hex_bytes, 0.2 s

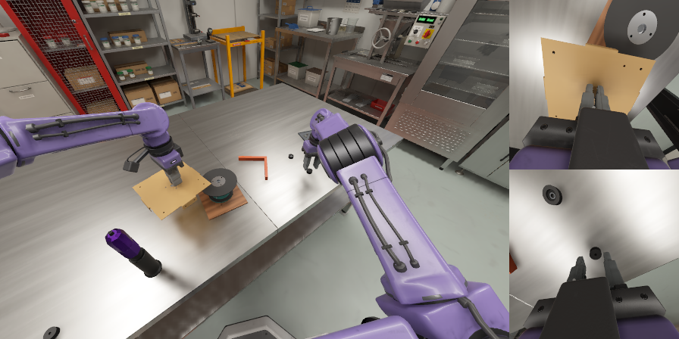R 239 546 567, 0 100 0, 98 1 20, 36. L -251 439 391, 0 100 0, 76 0 -66, 7. Base. Head -11 45. Camera 588, 0 71 71, 100 0 0

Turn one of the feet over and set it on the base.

8008008008008008009EF9FC8DE83F7F0810953FFF800800800800800
